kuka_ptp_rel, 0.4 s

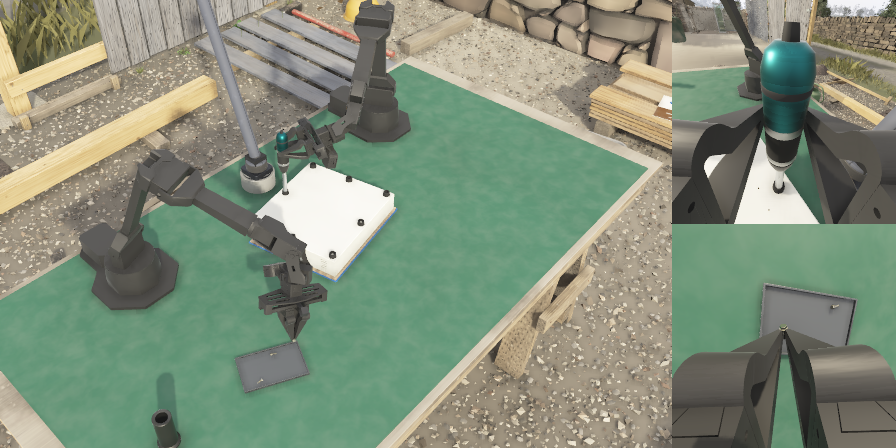R joints 21 25 86 -21 67 -135, 525 -363 75, 17 -29 -94, -29 -93 23, 2. L joints 62 10 114 101 53 56, 144 -27 203, -42 -88 -21, -90 43 -1, 31. Camera 1256 -977 1271, -51 53 -67, 73 69 -1

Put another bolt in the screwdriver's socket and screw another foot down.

R: PTP_REL {A1 15.85, A2 -9.76, A3 14.81, A4 -30.05, A5 -7.30, A6 26.34}
R: GRIP(0.0)
L: PTP_REL {A1 0.00, A2 0.05, A3 0.01, A4 0.04, A5 0.00, A6 -0.06}
L: GRIP(26.7)
